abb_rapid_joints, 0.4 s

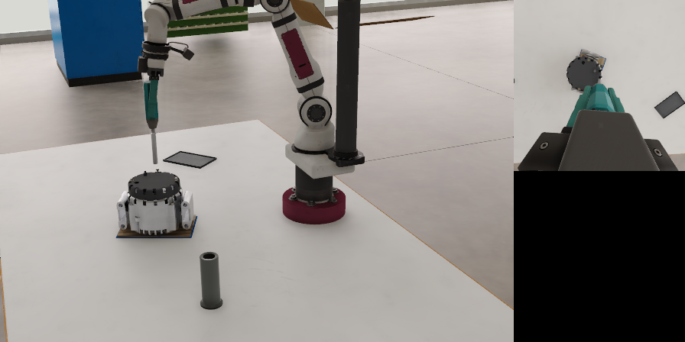R joints 19 14 89 -21 80 -34, 396 -129 1060, 16 -2 -99, -15 -99 0, 31. Camera 748 1583 1561, -32 -87 -36, -93 36 -2
MoveAbsJ [19.0,13.7,89.5,-21.2,80.5,-34.1], vmax, fine, tool0;
g_MoveTo 31.0;

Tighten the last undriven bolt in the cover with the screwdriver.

MoveAbsJ [19.0,13.0,92.3,-20.3,77.9,-33.2], vmax, fine, tool0;
g_MoveTo 0.0;
